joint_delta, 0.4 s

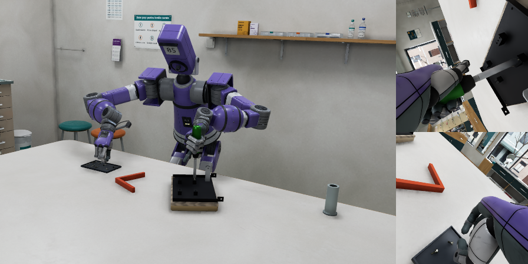R joints 104 50 -78 106 43 -59 52, 608 -155 793, 11 2 -99, 97 20 11, 3, tips 17 34 107, 18 60 108, 6 43 74, -10 40 66. L joints 105 54 -72 102 14 -61 -7, 695 310 920, 59 72 -36, -75 65 9, 0, tips 64 -96 79, 21 -31 72, 5 -29 61, -11 -26 57. Torso joints 293. Base. Camera 2004 725 1324, -92 -31 -23, -33 94 4

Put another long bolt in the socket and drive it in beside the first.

R500499500498500501499499t500500500i500500500m500500500r500500500 L406474616497475488437500t501501501i500499495m500497498r499496496
